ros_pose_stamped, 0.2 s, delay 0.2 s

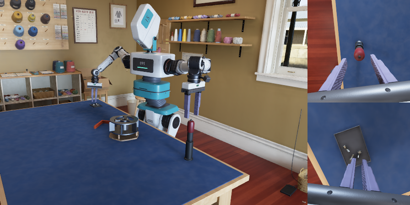R 161 -581 39, 11 1 -99, 74 -67 7, 17. L 459 622 247, 0 0 -100, 99 -12 0, 66. Base. Camera 1505 1232 622, -75 -61 -26, -64 77 3
right_pose: {position: {x: 0.1608, y: -0.5808, z: 0.0395}, orientation: {x: 0.913, y: 0.405, z: 0.051, w: 0.017}}
right_gripper: {position: 0.0166}
left_pose: {position: {x: 0.4588, y: 0.6219, z: 0.2469}, orientation: {x: 0.750, y: 0.661, z: -0.002, w: 0.001}}
left_gripper: {position: 0.0657}
base: {forward: 0.0000, left: 0.0000, turn_left: 0.000}

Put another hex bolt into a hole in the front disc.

right_pose: {position: {x: 0.1806, y: -0.5610, z: 0.0329}, orientation: {x: 0.917, y: 0.393, z: 0.076, w: 0.005}}
